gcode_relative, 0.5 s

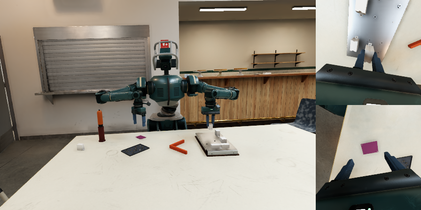R 291 -235 108, 0 1 -100, 76 65 0, 90. L 412 240 109, 0 0 -100, -6 -100 0, 21. Base. Camera 1567 -178 467, -98 6 -18, 7 100 -4

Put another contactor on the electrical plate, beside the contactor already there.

T2 G91 G1 X0.1 Y0.8 Z-36.4 A0.0 B0.0 C0.0 S11.4
